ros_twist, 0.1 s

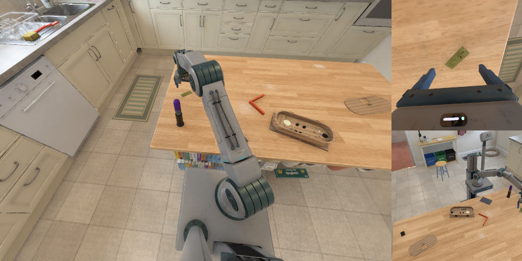R 711 287 66, 18 -2 -98, 9 100 0, 108. Base. Head 5 58. Camera -8 156 667, 53 5 -85, 9 -100 0

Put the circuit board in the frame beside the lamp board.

twist: {linear: {x: 0.004, y: 0.001, z: -0.035}, angular: {x: 0.00, y: 0.00, z: 0.66}}
gripper: {position: 0.104}
cmd_vel: {linear: {x: 0.000, y: 0.000}, angular: {z: 0.00}}
head: {pan: 0.00, tilt: 0.00}
